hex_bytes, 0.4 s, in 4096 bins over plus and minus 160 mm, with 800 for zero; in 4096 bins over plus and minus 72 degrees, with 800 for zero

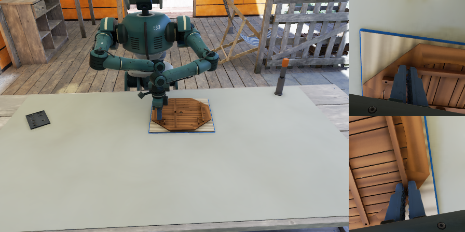R -91 763 1285, 0 99 -14, -100 0 -3, 7. L -86 753 1128, 0 100 -1, 9 1 100, 5. Base. Camera 793, -1 55 83, 100 1 0

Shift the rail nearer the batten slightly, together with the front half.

8198147A9800800800FFF7FF80080080380982AFFF800800800
